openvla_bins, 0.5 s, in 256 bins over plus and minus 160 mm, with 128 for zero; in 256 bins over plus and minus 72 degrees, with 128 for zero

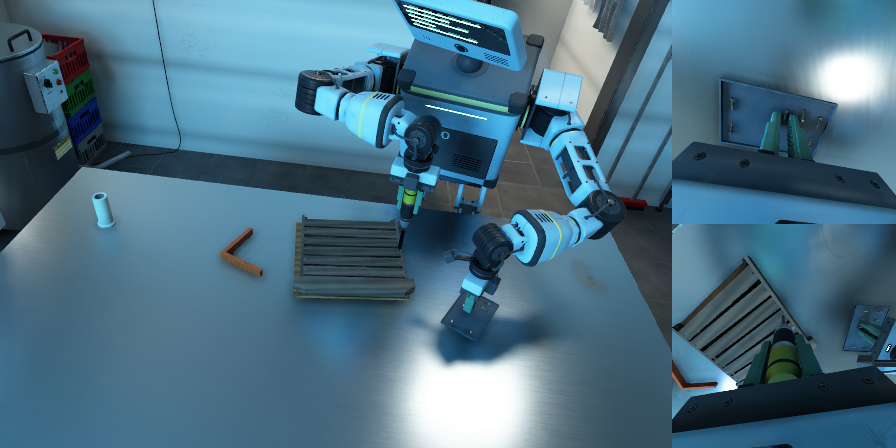R 184 -46 1265, -7 78 63, 93 28 -24, 32. L 338 205 1254, -8 77 63, 59 -47 66, 11. Base. Camera 937, 7 -78 -63

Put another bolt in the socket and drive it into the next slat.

128 129 129 128 128 128 34 128 130 129 128 128 128 19 128 128 128
